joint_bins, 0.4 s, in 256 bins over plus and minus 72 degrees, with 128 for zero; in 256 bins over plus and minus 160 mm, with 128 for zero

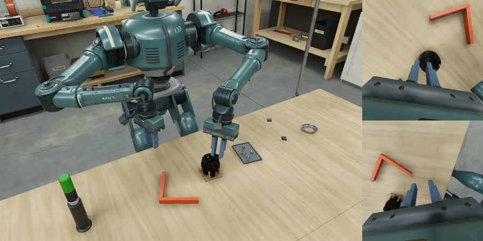R joints 75 52 -80 117 81 -93 134, 400 -200 133, 0 1 -100, -94 -34 0, 30. L joints 88 13 -100 75 -90 65 4, 539 -11 103, 13 -20 -97, -86 -52 0, 18. Torso joints 362. Base. Camera 1119 -418 721, -75 35 -56, 46 89 -5

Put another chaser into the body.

128 128 128 128 128 128 128 69 127 127 128 127 128 128 127 21 128 128 128 128
